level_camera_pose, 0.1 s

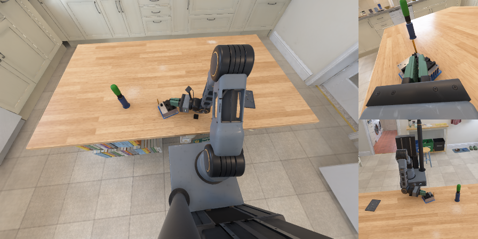R -39 578 426, -97 10 22, 22 2 98, 7. Base. Camera 654, 0 88 47, 100 0 0
R490645356403510522522502598007 B500500500

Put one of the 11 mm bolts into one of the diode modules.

R490645356403510522522502598000
